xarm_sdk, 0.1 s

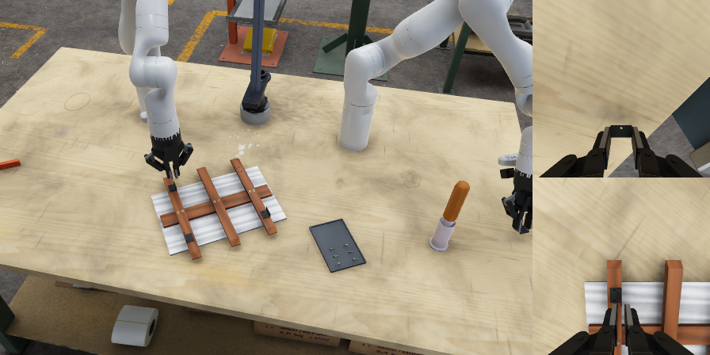R 394 -136 93, 0 0 -100, -57 82 0, 8. L 339 782 57, 31 15 -94, -45 89 0, 26. Camera 1254 307 1014, -69 -15 -71, -21 98 0
right.set_servo_cartesian([393.7, -136.4, 93.4, 179.9, 0.2, -145.4])
right.set_gripper_position(80)
left.set_servo_cartesian([338.6, 782.0, 57.0, 180.0, 20.0, -153.2])
left.set_gripper_position(256)

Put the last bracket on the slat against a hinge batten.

right.set_servo_cartesian([393.6, -135.9, 94.5, 179.9, 0.2, -144.7])
right.set_gripper_position(90)
left.set_servo_cartesian([338.7, 781.6, 58.5, 179.9, 19.8, -153.9])
left.set_gripper_position(0)
